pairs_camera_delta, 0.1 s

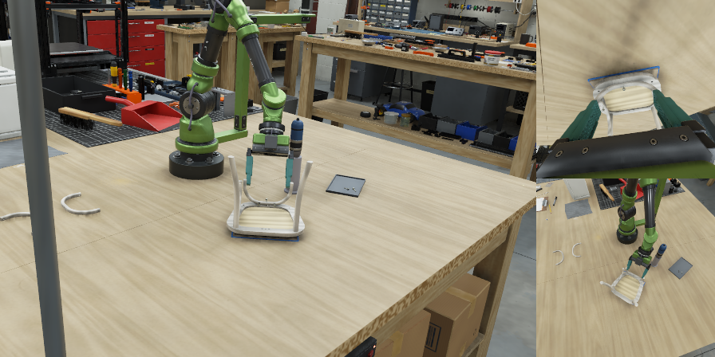R 1 8 1400, -7 99 -16, 100 7 1, 92. Camera 596, 6 -93 -36

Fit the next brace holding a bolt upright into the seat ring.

position x=+0 y=+2 z=+1 grip=-10
